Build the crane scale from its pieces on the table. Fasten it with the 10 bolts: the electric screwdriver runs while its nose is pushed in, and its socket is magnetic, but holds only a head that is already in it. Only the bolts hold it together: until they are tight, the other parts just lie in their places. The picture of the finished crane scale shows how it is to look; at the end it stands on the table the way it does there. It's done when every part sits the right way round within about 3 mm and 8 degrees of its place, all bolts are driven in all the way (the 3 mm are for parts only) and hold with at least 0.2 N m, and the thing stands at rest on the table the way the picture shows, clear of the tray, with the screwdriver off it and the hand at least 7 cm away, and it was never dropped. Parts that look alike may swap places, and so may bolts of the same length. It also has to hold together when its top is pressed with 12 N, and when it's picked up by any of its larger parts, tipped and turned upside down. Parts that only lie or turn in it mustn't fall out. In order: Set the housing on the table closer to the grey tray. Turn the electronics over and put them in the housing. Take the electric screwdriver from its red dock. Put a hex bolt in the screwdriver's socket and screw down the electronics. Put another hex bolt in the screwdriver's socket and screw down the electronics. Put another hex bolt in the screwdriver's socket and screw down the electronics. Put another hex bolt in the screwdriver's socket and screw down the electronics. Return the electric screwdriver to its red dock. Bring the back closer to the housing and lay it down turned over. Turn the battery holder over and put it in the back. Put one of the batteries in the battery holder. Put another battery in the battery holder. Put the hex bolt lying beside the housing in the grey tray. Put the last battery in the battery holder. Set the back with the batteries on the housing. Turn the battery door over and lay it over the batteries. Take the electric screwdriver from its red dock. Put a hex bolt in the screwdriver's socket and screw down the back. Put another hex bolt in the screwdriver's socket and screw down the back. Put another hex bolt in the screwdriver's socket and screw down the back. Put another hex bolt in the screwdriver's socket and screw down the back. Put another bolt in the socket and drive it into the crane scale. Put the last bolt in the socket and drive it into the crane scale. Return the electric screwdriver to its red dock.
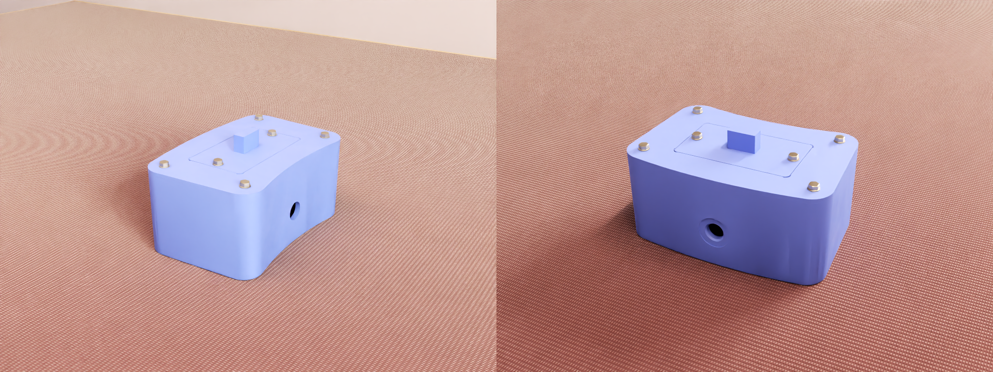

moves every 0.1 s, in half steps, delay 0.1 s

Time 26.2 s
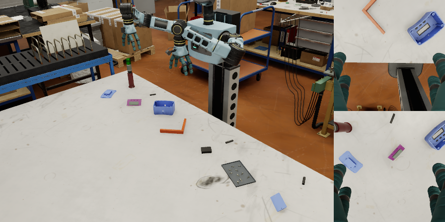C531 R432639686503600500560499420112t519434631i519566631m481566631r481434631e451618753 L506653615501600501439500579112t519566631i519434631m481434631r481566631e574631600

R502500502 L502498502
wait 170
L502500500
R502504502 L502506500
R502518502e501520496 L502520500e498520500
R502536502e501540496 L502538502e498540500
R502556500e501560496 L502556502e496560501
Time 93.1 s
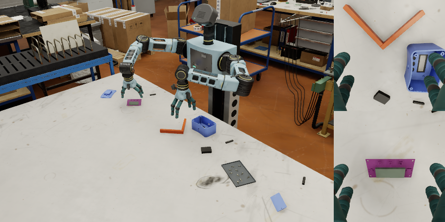C531 R427715666503596527600500491110t519437631i519563631m481563631r481437631e447649724 L507699583501600499579500561104t519560631i519439631m481440631r481560631e581662574

R501556496438502504500
R501554496461500503500
R502552498
R502538500492500500500
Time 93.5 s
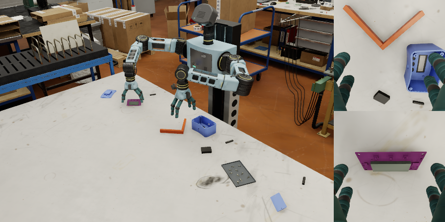C531 R427723665500600496600499491110t519437631i519563631m481563631r481437631e445654742 L507699583501600499579500561104t519560631i519439631m481440631r481560631e581662574

R502524502
R502512500
R502508500
hold
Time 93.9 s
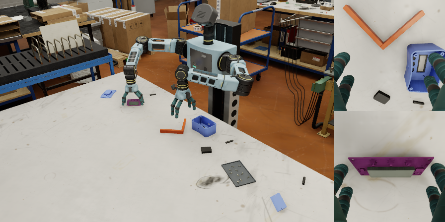C531 R427728665500600493600499491110t519437631i519563631m481563631r481437631e445656744 L507699583501600499579500561104t519560631i519439631m481439631r481560631e581662574

hold
hold
Rt500507500i500494500m500494500r500506500
Rt500513500i500488500m500488500r500512500
Rt500512500
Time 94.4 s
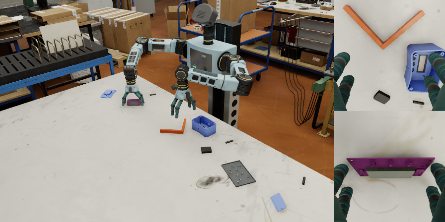C531 R427729665500600493600499491108t519439631i519562631m481562631r481438631e445656744 L507699583501600499579500561104t519560631i519439631m481439631r481560631e581662574

Rt500505500i500490500m500490500r500510500
Ri500498500m500500501r500500501
Rt500505501i500492502m500496501r500504501
Rt500509501i500488502m500492501r500508501
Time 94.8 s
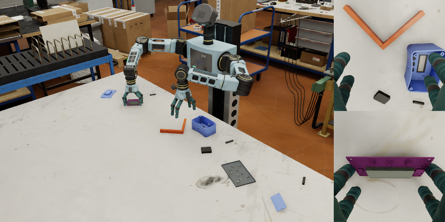C531 R427729665500600493600499491093t519447631i519555631m481551632r481449632e445656744 L507699583501600499579500561104t519560631i519439631m481440631r481560631e581662574

Rm500491501r500509501
Rt500511500i500486501m500492500r500509500
Rt500511501i500485501m500494500r500506500
Rt500509500i500486500m500493499r500506499
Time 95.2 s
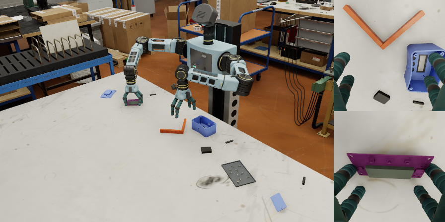C531 R427728665500600493600499491083t519452631i519551632m481544633r481456633e445656744 L507699583501600499579500561104t519560631i519439631m481439631r481560631e581662574

Rt500496500i500503499m500506499r500493499
Rt500495500
Rt500494500i500505499m500508499r500492499
Rt500498499i500502499
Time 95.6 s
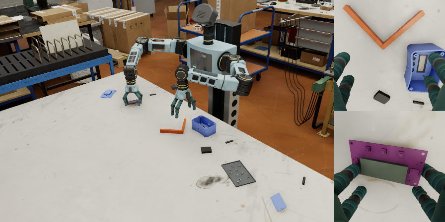C531 R427729665500600493600499491077t519453631i519546631m481544632r481455632e445656743 L507699583501600499579500561104t519560631i519439631m481440631r481560631e581662574

hold
Rt500501500
hold
hold
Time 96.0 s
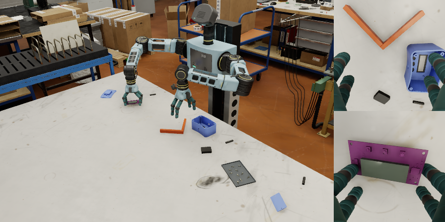C531 R427729665500600493600499491081t519452631i519548631m481548631r481452631e445656744 L507699583501600499579500561104t519560631i519439631m481439631r481560631e581662574

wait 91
Rt500495500i500505501m500505500r500495500
hold
hold
Rt500499500
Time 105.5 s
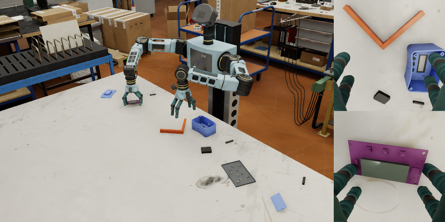C531 R427729665500600493600499491088t519448631i519552631m481551631r481449631e445656744 L507699583501600499579500561104t519560631i519439631m481440631r481560631e581662574

Rt500495500i500505500m500506500r500494500
hold
hold
hold
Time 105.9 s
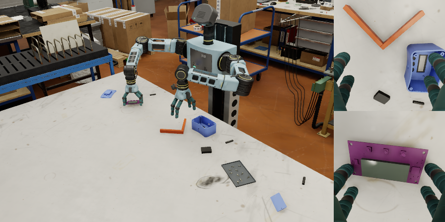C531 R427729665500600493600499491097t519443631i519556631m481556631r481444631e445656744 L507699583501600499579500561104t519560631i519439631m481440631r481560631e581662574

Rt500495500i500506500m500506500r500495500
Rt500495500
hold
hold
